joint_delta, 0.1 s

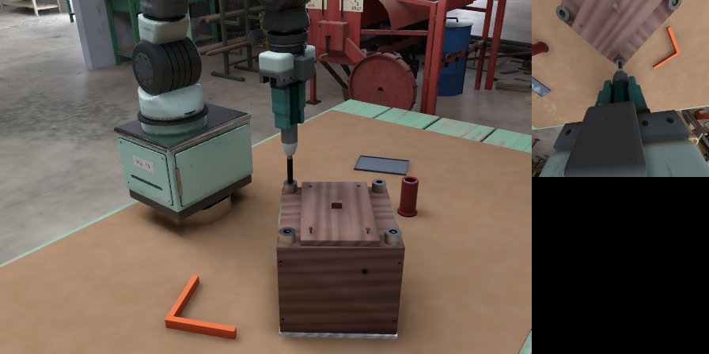R joints 4 9 1 121 0 50 -2, 364 -51 334, 1 0 -100, -2 -100 0, 29. Camera 890 -694 634, -61 66 -45, 75 66 -4

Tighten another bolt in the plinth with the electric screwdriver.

R500505500506502491499471
